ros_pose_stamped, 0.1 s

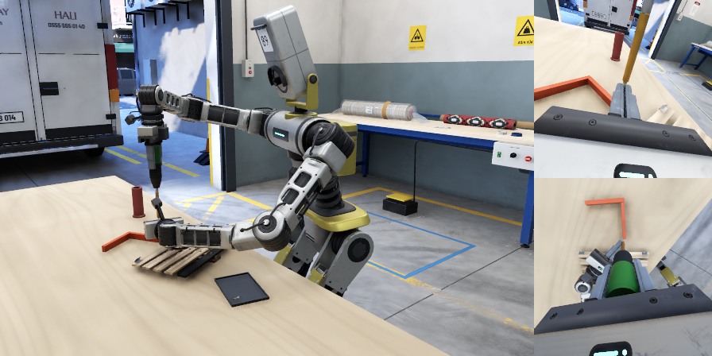R 489 -102 1021, 0 0 -100, -54 -84 -1, 37. L 490 -89 833, 0 -99 -16, -100 0 0, 2. Base. Camera 666 1271 1306, -36 -90 -24, -93 37 -1
right_pose: {position: {x: 0.4887, y: -0.1015, z: 1.0214}, orientation: {x: -0.959, y: 0.283, z: -0.002, w: 0.002}}
right_gripper: {position: 0.0372}
left_pose: {position: {x: 0.4896, y: -0.0888, z: 0.8328}, orientation: {x: 0.539, y: -0.540, z: 0.457, w: 0.457}}
left_gripper: {position: 0.0017}
base: {forward: 0.0000, left: 0.0000, turn_left: 0.000}

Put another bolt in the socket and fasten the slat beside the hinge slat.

right_pose: {position: {x: 0.4889, y: -0.1017, z: 1.0204}, orientation: {x: -0.916, y: 0.401, z: -0.002, w: 0.002}}
right_gripper: {position: 0.0000}
left_pose: {position: {x: 0.4895, y: -0.0889, z: 0.8336}, orientation: {x: 0.538, y: -0.540, z: 0.458, w: 0.457}}
left_gripper: {position: 0.0001}
